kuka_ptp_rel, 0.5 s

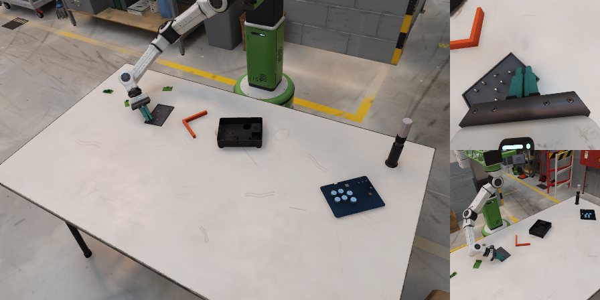R joints 90 57 -105 64 -60 66 -105, 743 -235 781, 34 69 -64, 90 -45 0, 7. Torso joints 446. Base. Camera 1633 825 1897, -56 -40 -73, -49 86 -9

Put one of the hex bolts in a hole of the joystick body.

PTP_REL {A1 0.58, A2 0.80, A3 -0.19, A4 1.95, A5 -0.26, A6 -0.11, A7 1.76}
GRIP(3.6)
